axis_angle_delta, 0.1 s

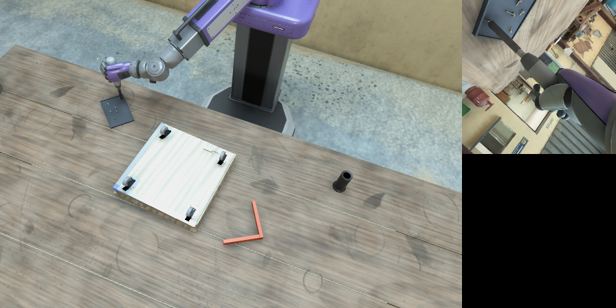R 503 -461 157, -42 -91 -5, 90 -40 -18, 0, tips 35 65 102, 19 32 74, 6 29 74, -8 26 69, -20 27 70. Base. Camera 1275 283 1107, -51 -14 -85, -35 94 5

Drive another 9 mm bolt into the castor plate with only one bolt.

position: -0.2 0.1 0.6; rotation: -0.06 -0.15 -0.99 2.0; gripper: 0.0; thumb: -0.1 0.2 -0.1; index: 0.1 0.0 -0.2; middle: 0.0 0.0 0.1; ring: 0.0 0.3 -1.7; little: 0.2 -0.1 -2.0
